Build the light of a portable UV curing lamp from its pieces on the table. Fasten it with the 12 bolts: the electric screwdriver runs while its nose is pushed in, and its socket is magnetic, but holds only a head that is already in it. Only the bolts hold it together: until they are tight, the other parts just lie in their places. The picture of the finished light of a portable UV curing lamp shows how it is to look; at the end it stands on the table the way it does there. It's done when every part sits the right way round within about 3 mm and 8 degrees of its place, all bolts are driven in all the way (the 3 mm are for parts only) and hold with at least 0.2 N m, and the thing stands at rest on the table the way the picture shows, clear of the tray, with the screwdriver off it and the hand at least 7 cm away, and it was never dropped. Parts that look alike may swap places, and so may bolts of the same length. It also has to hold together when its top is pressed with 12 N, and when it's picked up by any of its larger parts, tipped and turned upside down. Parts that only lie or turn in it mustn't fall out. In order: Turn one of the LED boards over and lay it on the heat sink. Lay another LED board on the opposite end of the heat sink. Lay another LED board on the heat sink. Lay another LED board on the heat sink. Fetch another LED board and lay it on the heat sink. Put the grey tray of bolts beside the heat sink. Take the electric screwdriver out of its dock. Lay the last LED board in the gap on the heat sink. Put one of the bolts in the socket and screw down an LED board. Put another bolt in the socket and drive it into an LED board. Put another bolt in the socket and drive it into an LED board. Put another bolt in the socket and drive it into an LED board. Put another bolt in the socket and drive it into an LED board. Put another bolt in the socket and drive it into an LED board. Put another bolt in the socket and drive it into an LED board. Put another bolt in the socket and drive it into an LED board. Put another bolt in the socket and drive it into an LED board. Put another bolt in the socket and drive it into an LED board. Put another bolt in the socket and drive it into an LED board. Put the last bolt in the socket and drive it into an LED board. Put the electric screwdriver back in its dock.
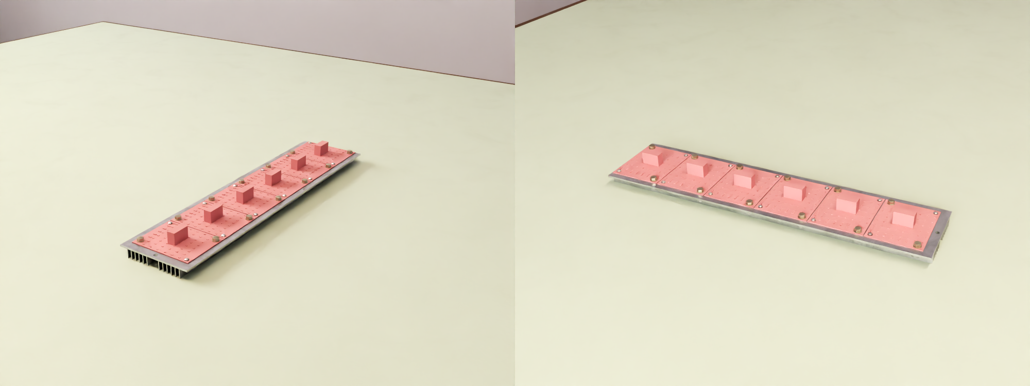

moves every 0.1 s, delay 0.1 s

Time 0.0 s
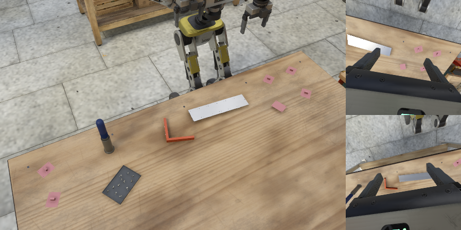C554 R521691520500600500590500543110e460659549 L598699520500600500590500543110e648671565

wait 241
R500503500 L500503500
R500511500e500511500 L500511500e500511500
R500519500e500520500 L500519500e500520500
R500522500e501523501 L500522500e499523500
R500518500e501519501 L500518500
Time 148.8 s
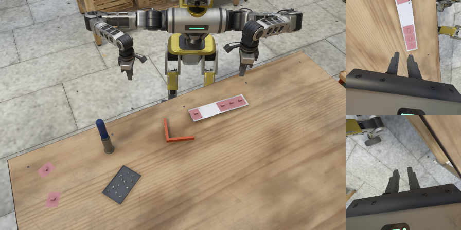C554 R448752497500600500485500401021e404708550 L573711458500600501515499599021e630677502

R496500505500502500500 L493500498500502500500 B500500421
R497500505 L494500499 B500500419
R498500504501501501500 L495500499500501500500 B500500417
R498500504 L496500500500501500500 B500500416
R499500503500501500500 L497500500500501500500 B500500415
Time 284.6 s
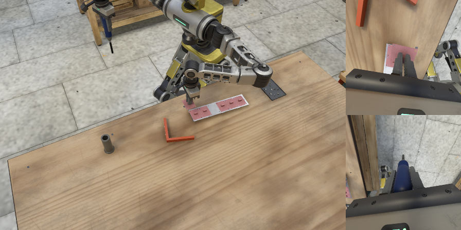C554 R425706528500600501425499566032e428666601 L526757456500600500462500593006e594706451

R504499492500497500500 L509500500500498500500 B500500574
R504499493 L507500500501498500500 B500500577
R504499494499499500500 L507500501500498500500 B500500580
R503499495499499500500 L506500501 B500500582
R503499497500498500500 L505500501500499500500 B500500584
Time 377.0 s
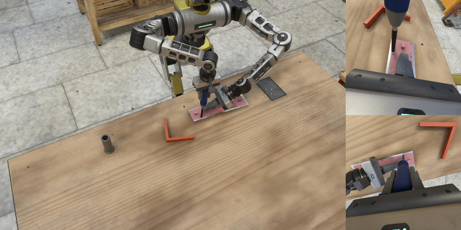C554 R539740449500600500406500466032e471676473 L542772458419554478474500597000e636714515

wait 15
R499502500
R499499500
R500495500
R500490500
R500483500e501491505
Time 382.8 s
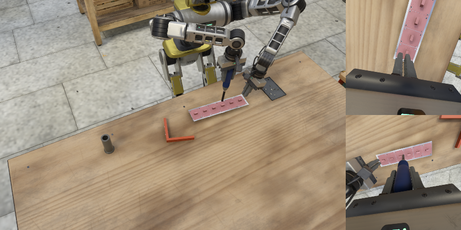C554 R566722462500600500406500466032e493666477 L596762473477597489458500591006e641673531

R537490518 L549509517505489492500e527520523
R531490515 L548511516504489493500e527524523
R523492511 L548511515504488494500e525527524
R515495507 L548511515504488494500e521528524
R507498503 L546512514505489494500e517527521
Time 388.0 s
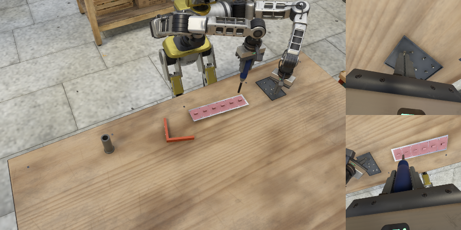C554 R584717470500600500406500466032e513666483 L640775487498600498425500566001e662697553

L472482491492517509500
L463484489490522513500
L459486487489524516500
L458487487489523519500
L459489487489519523500e501512498
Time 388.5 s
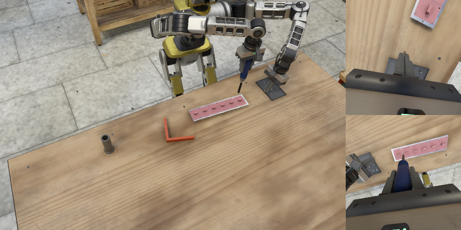C554 R584717470500600500406500466032e513666483 L622766482473595486453499589001e663698555

L462491488489516528500
L465493488488512534500
L468496489488507538500
L469498488489505540500
R500499500 L469498488490504541500
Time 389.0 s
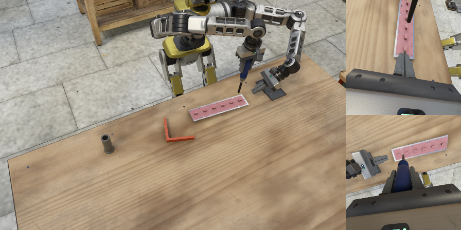C554 R584717470500600500406500466032e513666483 L602762476422560481476499597001e663710554

L470498489491504538500e488544485
L473498491492503532500
L477497492495502524500
L483498495497501516500
L488499497498501508500
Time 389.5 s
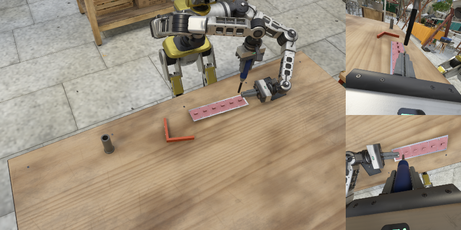C554 R584717470500600500406500466032e513666483 L588760470402504482482500598001e657732547

L492500499
hold
L499500500
hold
hold
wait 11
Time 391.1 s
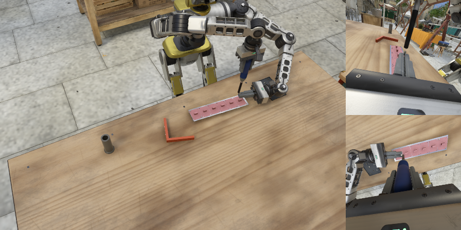C554 R584717470500600500406500466032e513666483 L585760470401500483483500599001e655735545

L500500500500500500509
L498499500
L494499499500500500509
L493498499
L494498499500500500509
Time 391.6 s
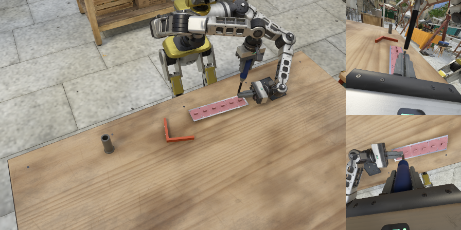C554 R584717470500600500406500466032e513666483 L584760470401500483483500599002e655735545

L496496500
L499494501
L501495501
L500495500
L500495500500500501509
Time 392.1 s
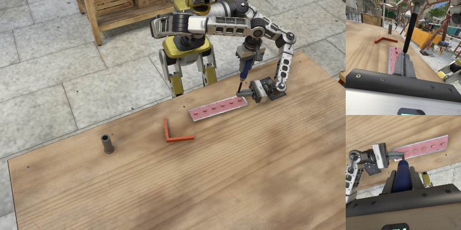C554 R584717470500600500406500466032e513666483 L583758470401500483483500599003e655735545

L501496500
L501496500
L501496500
L501495500
L502495500
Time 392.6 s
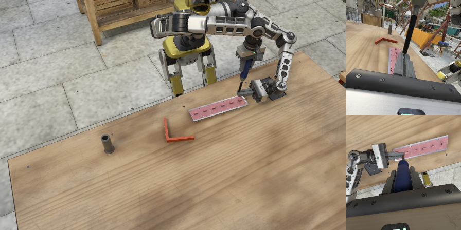C554 R584716470501600500406501466032e513666483 L583757470401500483483500599003e655734545

L501495500
hold
L499497500
hold
L499499500
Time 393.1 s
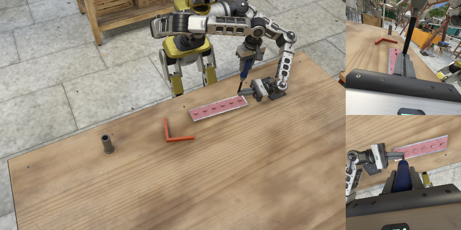C554 R584716470500600500406500466032e513666483 L583756470401500483483500599003e656734545

L500501500
L500501500
L500501500
hold
hold
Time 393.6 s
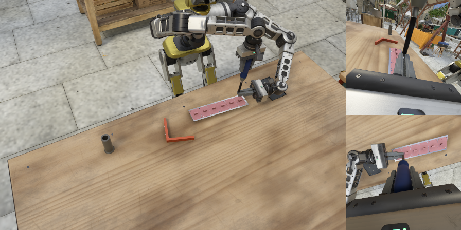C554 R584717470500600500406500466032e513666483 L583757470401500483483500599003e656734545

hold
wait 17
L499499500500500500514
L499499500500500500509
L500500500
hold
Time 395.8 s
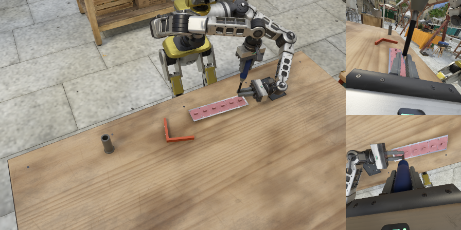C554 R584717470500600500406500466032e513666483 L583756470401500483483500599012e656734545

L501502501
L503502501
L503504500500500499500
L501505499500500498500
R497499500 L499505500500500498500
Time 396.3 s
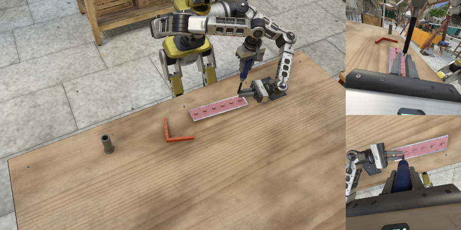C554 R584717470500600500406500466032e513666483 L584758470401501483483500599012e656734545

R493501499 L500502500
R486503498
R477505496
R469507495 L492502498501499496500
R463510494 L479505494502498491500e499490491
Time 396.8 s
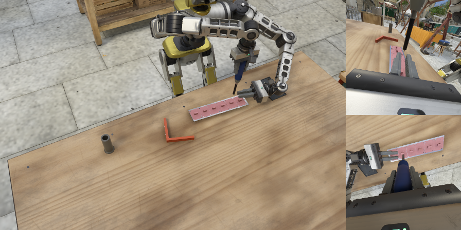C554 R576719469500600500406500466032e507665481 L584759470402503483483500599012e655734545

R460511493 L467507490503498488500
R460511493 L460508488503498485500
R461511493e463502497 L457509488503498484500
R461510494 L457509488504497484500
R462510494 L458510488504497484500
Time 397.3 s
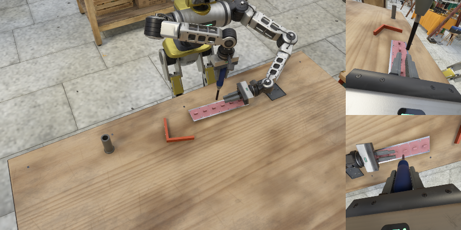C554 R555726465500600500406500466032e486666477 L564763464406528480479500598012e652728536

R463510494 L458509487504497484500e475465461
R468510494 L462509488503497486497
R475511496 L469511489503498488505
R484512498 L479514493502499492490
R492510498 L490512496501499495500
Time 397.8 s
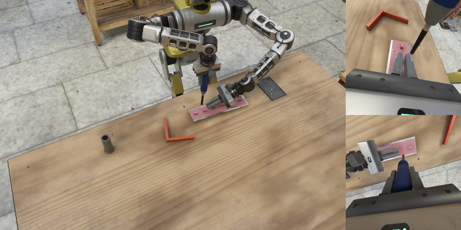C554 R538732463500600500406500466032e469669477 L544769458417552479475499597000e639713517

R497508500 L497510499
R498505500 L500506500
R499503500 L500504501
hold
hold
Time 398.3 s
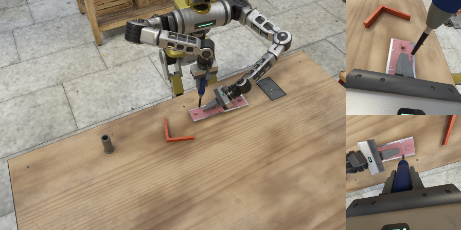C554 R537736463500600500406500466032e466671476 L543772458419554478474500597000e635712514

hold
hold
hold
hold
hold
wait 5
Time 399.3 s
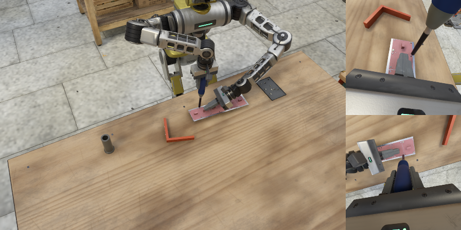C554 R537736463500600500406500466032e467671476 L543772458419554478474500597000e635713515

hold
hold
hold
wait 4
R500501500
R500502500
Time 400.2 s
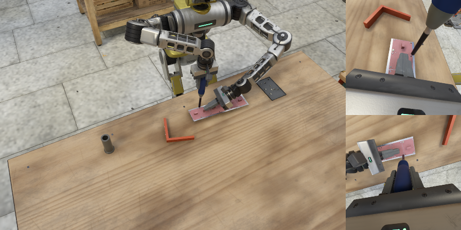C554 R537736463500600500406500466032e467671476 L543772458419554478474500597000e635713515

R500503500
R500502500
R500502500
R500502500
hold
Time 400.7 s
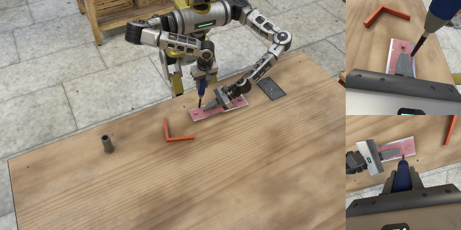C554 R537738463500600500406500466032e467671476 L543772458419554478474500597000e635713515

hold
R500499499
hold
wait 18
R500500500
R500502500
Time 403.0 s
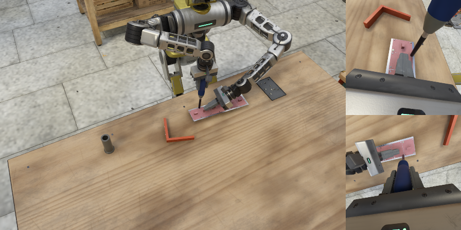C554 R537738463500600500406500466032e467671476 L543772458419554478474500597000e635713515

R500503500
R500503500
R500504500
hold
hold
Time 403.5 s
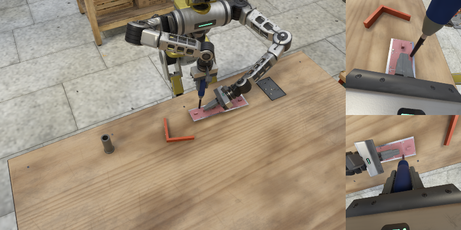C554 R537739463500600500406500466032e467672475 L543772458419554478474500597000e635713515

R500503500
hold
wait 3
R500504500
hold
hold
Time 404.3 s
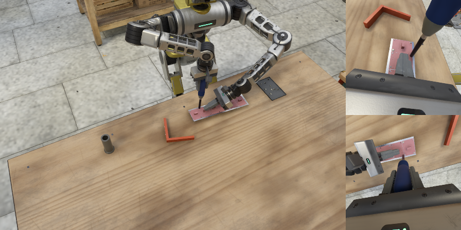C554 R537739463500600500406500466032e467672475 L543772458419554478474500597000e635713515

hold
hold
R500504500
hold
R500504500
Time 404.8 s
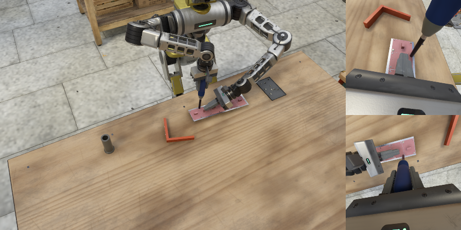C554 R537739463500600500406500466032e467672475 L543772458419554478474500597000e635713515

R500504500
hold
R500504500
hold
R500504500
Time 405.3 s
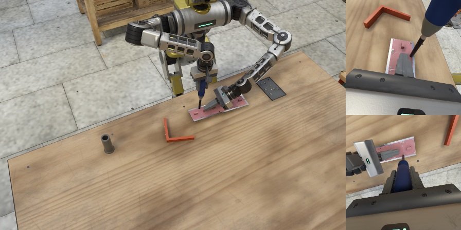C554 R537739463500600500406500466032e467672475 L543772458419554478474500597000e636713515

hold
R500505500
hold
hold
hold
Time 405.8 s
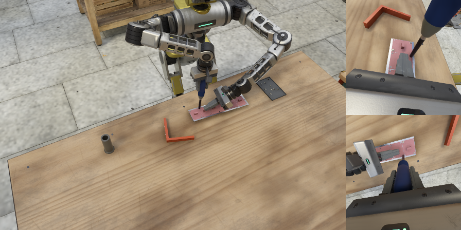C554 R537740463500600500406500466032e467672475 L543772458419554478474500597000e635713515

hold
R500505500
hold
hold
hold
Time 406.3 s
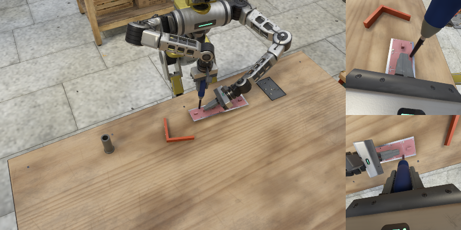C554 R537740463500600500406500466032e467672475 L543772458419554478474500597000e635713515

hold
hold
hold
hold
hold
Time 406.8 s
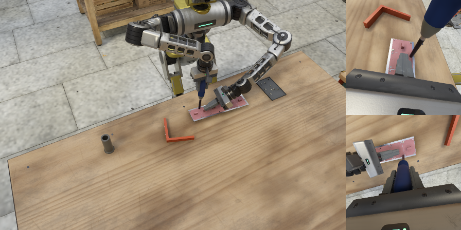C554 R537740463500600500406500466032e467672475 L543772458419554478474500597000e635713515

hold
hold
hold
hold
hold
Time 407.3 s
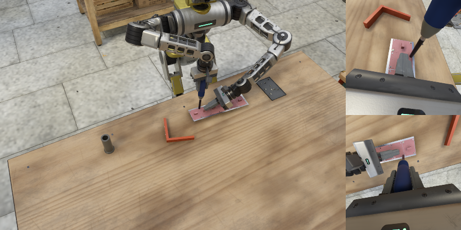C554 R537740463500600500406500466032e467672475 L543772458419554478474500597000e635713515

hold
hold
hold
hold
hold
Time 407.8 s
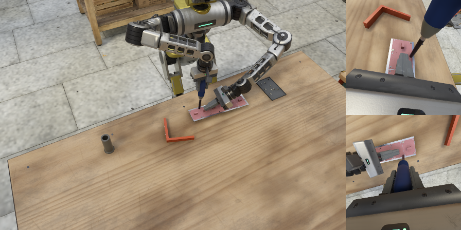C554 R537740463500600500406500466032e467672475 L543772458419554478474500597000e635713515

hold
hold
hold
hold
R500502500
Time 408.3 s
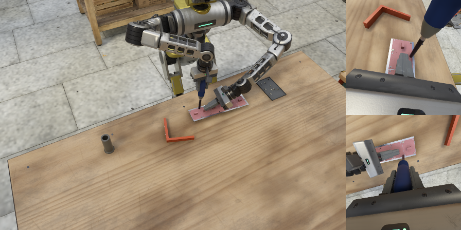C554 R537740463500600500406500466032e467672475 L543772458419554478474500597000e635713515

R500499500
R500496500
R500493500
R500486500 L500503501
R501481500 L500502501
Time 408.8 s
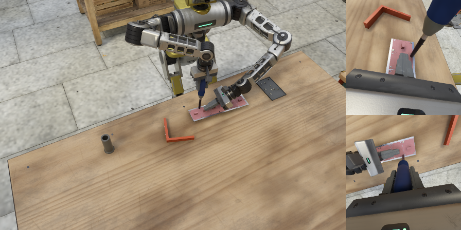C554 R537738463500600500406500466032e467672476 L543772458419554478474500597000e635713515

R501483499 L500499501
R500486500 L500496501
R500489500 L500491500
R500492500 L500489500
R500495499 L500490500
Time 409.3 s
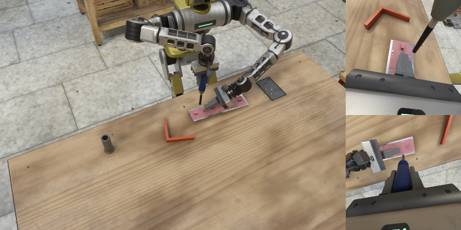C554 R537730463500600500406500466032e467669477 L543769458419555479474500597000e636711515

L500493500
L500496500
hold
hold
hold
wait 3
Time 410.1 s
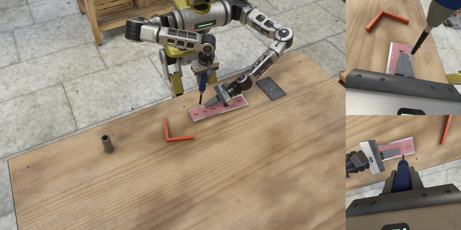C554 R537730463500600500406500466032e467669477 L543767458419555479474500597000e636708515

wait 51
L501500501
L505499502501500498500
L512498504501501495500
L522496508502502490500
R501499501 L531496511504503486514
R505498502 L539495513505504483507
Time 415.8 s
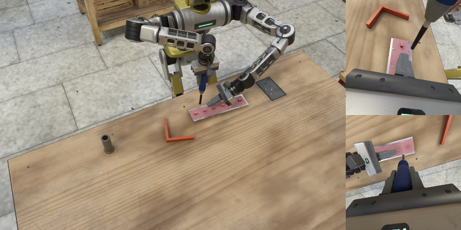C554 R537730463500600500406500466032e467669477 L548766460423561481476500597000e637702516

R511496503 L544496515505505480500
R519494504 L546496515504505479500e496458512
R527492505e526491500 L546496516504505479504
R535489507 L547496516504505479500e501475513
R541486508 L548497516504506479500e509489514
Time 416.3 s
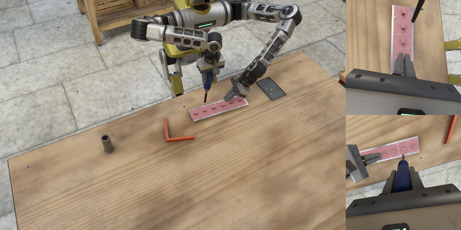C554 R545728464500600500406500466032e474667477 L571764467448585491484500599006e637681522

R544487508 L548499515503507481500e515500514
R544487507 L547501514502508484500e519508515
R544487507 L546504515501510487500e522515517
R542488506 L547507515500512489500
R537490506 L547508515500513491500e519513520
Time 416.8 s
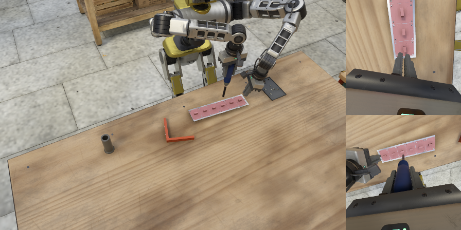C554 R568721468500600500406500466032e497664478 L597763475477597500498500600006e646682531

R531491505 L546510516500514492500
R523493504 L546511516500514493500e520517523
R515495503 L546509515499514493500
R507497501 L544510514499513493500
L540510512498512494500e513514522
